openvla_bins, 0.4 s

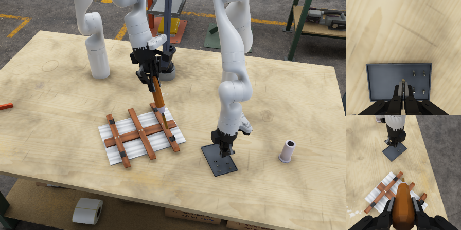R -66 -111 1108, 23 84 49, -44 54 -72, 30. L 193 142 1210, -1 70 71, 29 69 -67, 2. Camera 1014, 0 -70 -71

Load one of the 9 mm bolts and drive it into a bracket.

152 87 149 121 142 130 0 128 101 107 140 76 102 0
